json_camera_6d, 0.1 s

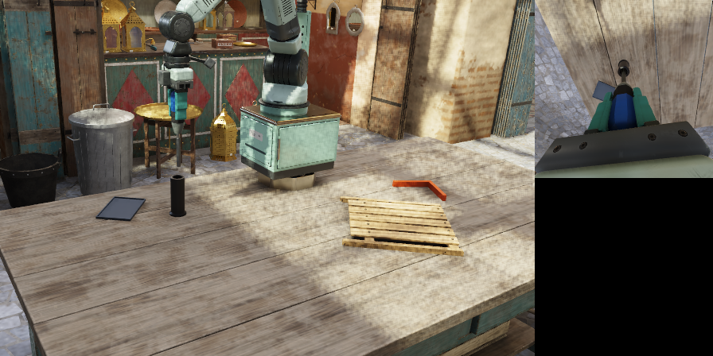R -237 -171 1461, -4 94 35, 53 32 -79, 32. Camera 645, 4 -94 -35
{"arm": {"position": [-0.237, -0.171, 1.461], "rotation": [0.846, -0.149, 0.512, 0.531, 0.316, -0.786], "gripper": 0.032}}

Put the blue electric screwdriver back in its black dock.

{"arm": {"position": [-0.241, -0.149, 1.469], "rotation": [0.851, -0.147, 0.505, 0.524, 0.318, -0.790], "gripper": 0.023}}
